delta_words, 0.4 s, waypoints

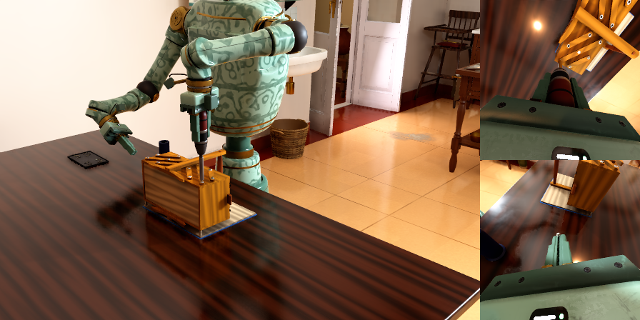R -366 655 1790, 65 52 -55, -42 -35 -84, 2. L -99 459 1381, 1 100 0, 51 0 86, 35. Base. Camera 757, 0 36 93, 100 -1 0

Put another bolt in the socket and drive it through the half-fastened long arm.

R right 43 up 17 near 40 tipaway 1 cw 6 tipright 17 close 2 L right 1 down 5 tipaway 0 close 10 B500500500
